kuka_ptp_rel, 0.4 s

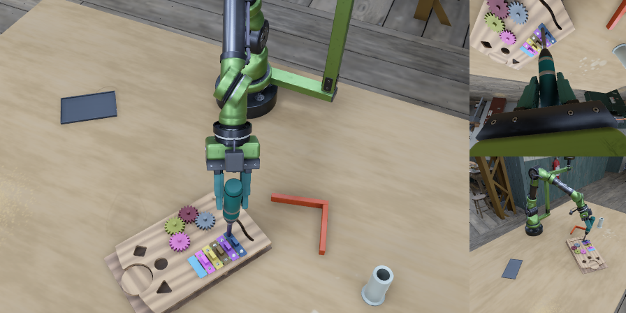R joints -2 12 19 108 -14 37 -16, 449 166 194, 45 20 -87, -49 87 -6, 36. Camera 936 397 993, -57 -26 -78, -42 91 0

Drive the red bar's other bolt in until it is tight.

PTP_REL {A1 11.27, A2 2.77, A3 7.83, A4 -2.67, A5 12.32, A6 5.59, A7 -30.64}
GRIP(0.2)
